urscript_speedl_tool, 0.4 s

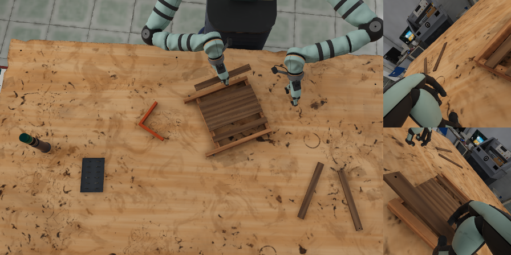R 142 1366 575, 4 99 10, 36 8 -93, 12, tips 14 22 90, 14 56 91, 6 38 53. L 430 1380 488, -1 100 -4, -33 3 94, 21, tips 14 -16 91, 13 -63 92, 5 -36 62. Base. Camera 1466, 1 97 25, 100 -1 0

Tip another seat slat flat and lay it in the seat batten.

speedl(in_tool([0.000, 0.000, 0.000, 0.00, 0.00, 0.00]), a=5) # right
rq_move(255) # right
set_thumb([0.000, 0.000, 0.000]) # right
set_index([0.000, 0.000, 0.000]) # right
set_middle([0.000, 0.000, 0.000]) # right
speedl(in_tool([0.000, 0.000, 0.000, 0.00, 0.00, 0.00]), a=5) # left
rq_move(189) # left
set_thumb([0.000, 0.000, 0.000]) # left
set_index([0.000, 0.000, 0.000]) # left
set_middle([0.000, 0.000, 0.000]) # left
set_base([0.000, 0.000, 0.000])
